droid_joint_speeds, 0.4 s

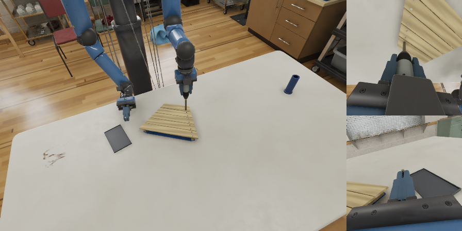R joints -38 -11 52 -116 -62 -36, 411 -183 79, 96 -26 -9, -26 -97 0, 2. L joints -13 5 97 0 -102 0, 456 132 175, 0 0 -100, -22 -98 0, 33. Torso joints 821. Base. Camera 1102 -160 832, -61 20 -76, 38 92 -6

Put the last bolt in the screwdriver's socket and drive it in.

[0.00, 0.00, 0.00, 0.00, 0.00, 0.00, 1.00, 0.00, 0.00, 0.00, 0.00, 0.00, 0.00, 1.00, 0.000, 0.000, 0.000, 0.000]
